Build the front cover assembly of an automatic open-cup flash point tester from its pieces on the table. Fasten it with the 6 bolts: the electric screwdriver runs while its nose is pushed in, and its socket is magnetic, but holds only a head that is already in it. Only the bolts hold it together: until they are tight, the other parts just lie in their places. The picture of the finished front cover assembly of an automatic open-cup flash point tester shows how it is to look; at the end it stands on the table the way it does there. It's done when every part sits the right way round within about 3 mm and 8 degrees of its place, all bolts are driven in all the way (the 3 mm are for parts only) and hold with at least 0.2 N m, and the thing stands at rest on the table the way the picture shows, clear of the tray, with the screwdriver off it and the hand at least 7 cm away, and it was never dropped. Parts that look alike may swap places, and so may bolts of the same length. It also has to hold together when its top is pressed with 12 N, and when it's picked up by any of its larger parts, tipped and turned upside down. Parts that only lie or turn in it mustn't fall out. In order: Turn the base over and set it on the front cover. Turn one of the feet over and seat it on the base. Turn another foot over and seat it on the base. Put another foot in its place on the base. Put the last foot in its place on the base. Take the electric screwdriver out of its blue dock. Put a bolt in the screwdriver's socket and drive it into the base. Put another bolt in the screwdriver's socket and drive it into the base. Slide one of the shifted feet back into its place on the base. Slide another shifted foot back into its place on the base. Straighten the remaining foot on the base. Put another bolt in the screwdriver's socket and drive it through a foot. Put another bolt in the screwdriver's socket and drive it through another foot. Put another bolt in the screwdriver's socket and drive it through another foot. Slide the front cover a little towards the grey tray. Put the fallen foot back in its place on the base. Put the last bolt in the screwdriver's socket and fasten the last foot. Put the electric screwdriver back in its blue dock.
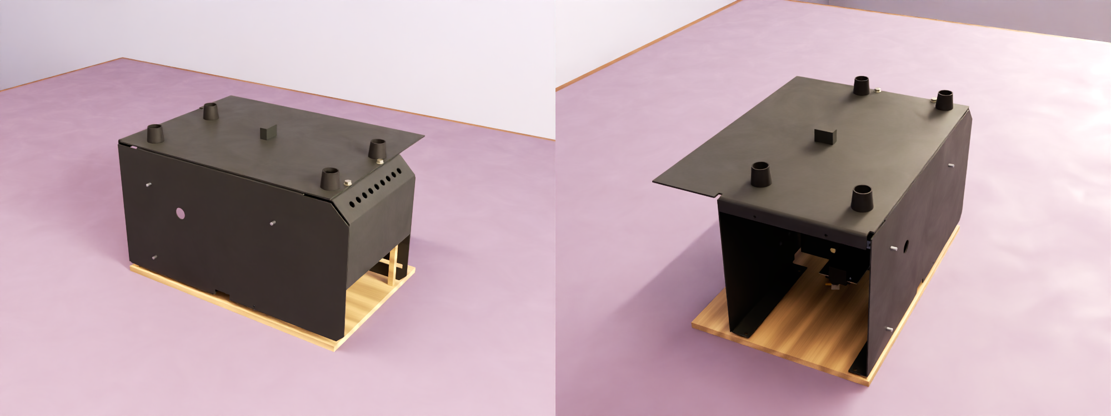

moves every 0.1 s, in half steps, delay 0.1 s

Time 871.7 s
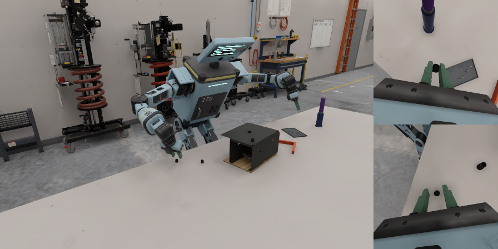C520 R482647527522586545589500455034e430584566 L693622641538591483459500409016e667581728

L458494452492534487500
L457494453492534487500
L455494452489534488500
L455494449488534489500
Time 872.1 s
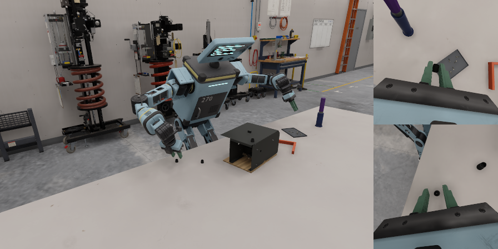C520 R482647527522586545589500455034e430584566 L684621631542585467438500422016e667583726

L454494451488534489500e501506491
L454492451488534489500
L455492449485534490500
L455494449487534491500
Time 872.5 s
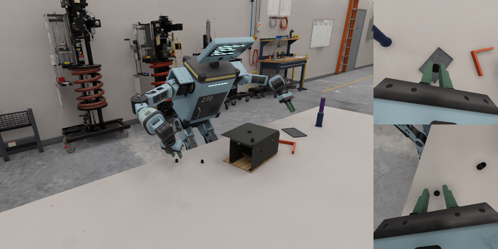C520 R482647527522586545589500455034e430583566 L674619620537578449420500440016e667585724

L454492451486534493500
L454492451485534494500
L454492451485534494500
L450490449485534494500e503514482
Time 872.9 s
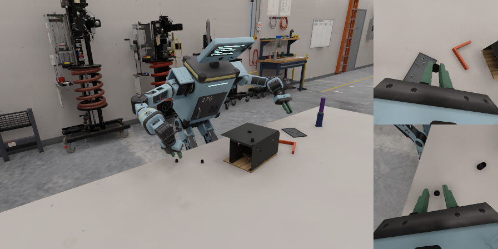C520 R482647527522586545589500455034e430583566 L664618609526569433407499463016e668589721

L449490450483534496500
L451492451482532497500
L451492451482534497500
L451492451484534499500
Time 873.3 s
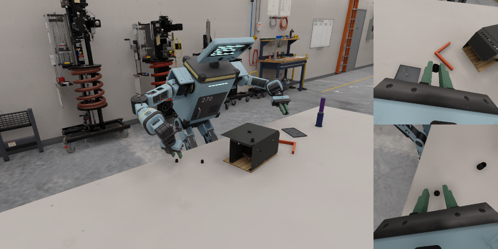C520 R482647527522586545589500455034e430584566 L653616598510560420401499487016e668593716

L451490454483534500500
L449490455483534500500
L448492456483534503500e501510467
L448492456483534503500
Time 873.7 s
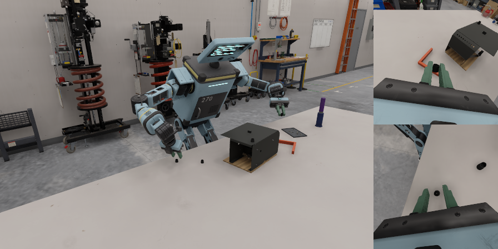C520 R482647527522586545589500455034e430584566 L642614588488549414401500513016e667597710

L449490455483534503500
L448490456484534506500
L448492459485534507500
L448492459485534507500
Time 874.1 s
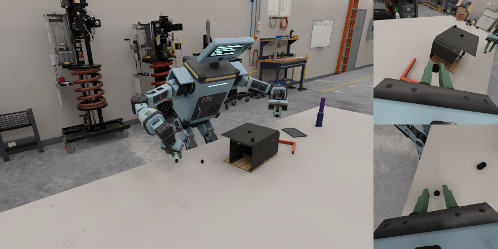C520 R482647527522586545589500455034e430584566 L631612578464538414408499538016e667600701

L448492459485534507500
L447492461485534507500
L449490462486534510500
L449490462488534511500
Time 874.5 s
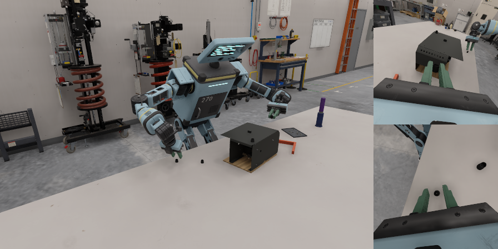C520 R482647527522587545589500455034e430584566 L621610570444528422418499558016e664607689

L449492462488534511500
L449494465488534511500
L450492463489532512500
L451492461491532513500
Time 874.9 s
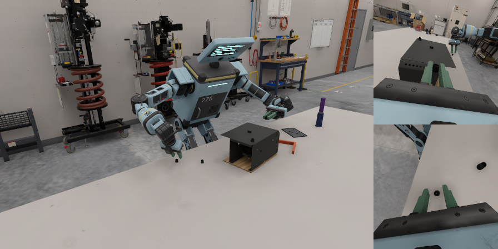C520 R482647527522587545589500455034e430584566 L608608561422514439439499579016e655615673

L452498464491532513500
L455506466491530513500
L467512474495524511500
L477518484497518508500
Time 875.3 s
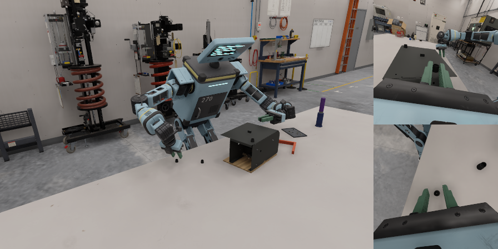C520 R482647527522586545589500455034e430584566 L598608554409501459459500591016e644617655

L488518492
L495512497500504500500
hold
L500502500500500500500
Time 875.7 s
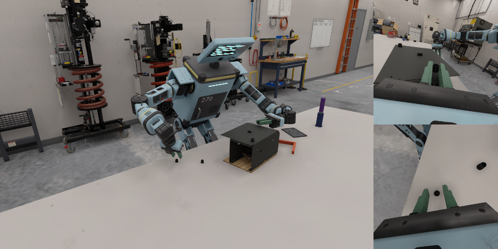C520 R482647527522586545589500455034e430584566 L596611552406499465465500594016e639616648

hold
L500500500
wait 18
L500502500
L500504500
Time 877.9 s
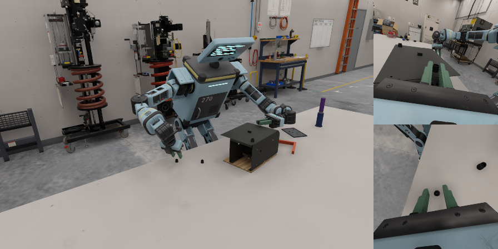C520 R482647527522586545589500455034e430584566 L596611552406499465465500594016e638616648

L500508500
L500508500
L500508500
L500506500
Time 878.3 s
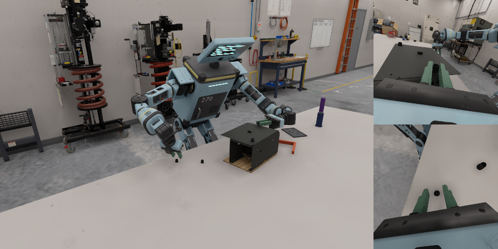C520 R482647527522586545589500455034e430584566 L596613552406499465465500594016e638616648

L500506500
L500504500
L500504500
L500504500
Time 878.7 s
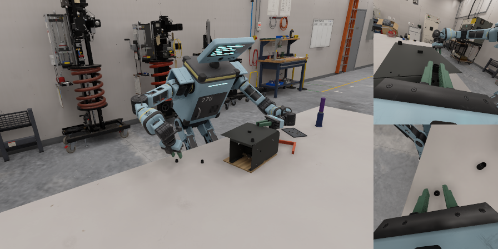C520 R482647527522586545589500455034e430584566 L596614552406499465465500594016e638617648

L500504500
L500500500
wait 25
L500498500
L502498501
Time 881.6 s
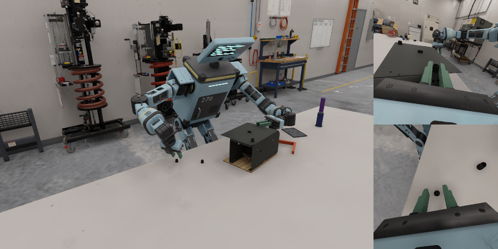C520 R482647527522586545589500455034e430584566 L596614552406499465465500594016e638617648

L503498499
hold
L500502500
L500502500
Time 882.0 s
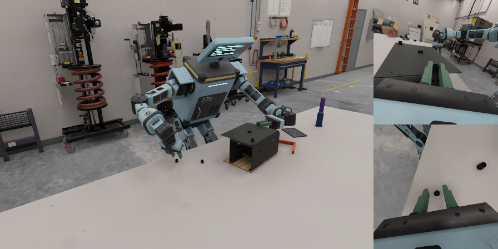C520 R482647527522586545589500455034e430584566 L596614552406499465465500594016e638617648

hold
hold
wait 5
L500500500500500500512
hold
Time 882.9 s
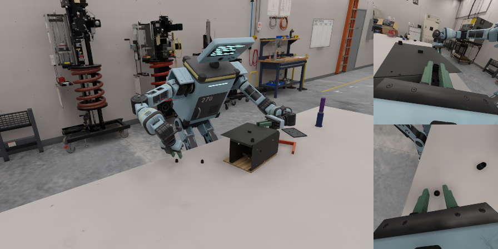C520 R482647527522586545589500455034e430584566 L596614552406499465465500594016e638617648

hold
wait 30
L498500499500500500497
hold
hold
